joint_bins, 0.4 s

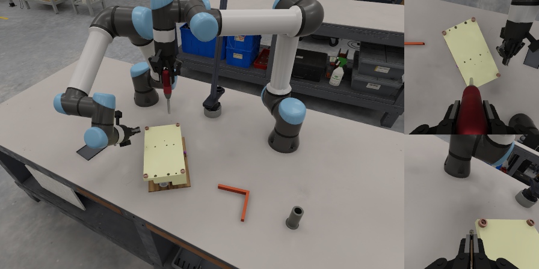R joints 14 27 89 64 89 -22, 430 -188 140, -78 -17 -61, -42 85 30, 2. L joints 48 2 83 89 94 58, 322 -46 393, 10 -1 -99, 18 -98 3, 33. Camera 1020 484 911, -63 -35 -69, -46 89 -2

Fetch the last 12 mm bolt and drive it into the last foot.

134 142 112 91 98 167 0 128 128 128 128 128 128 71
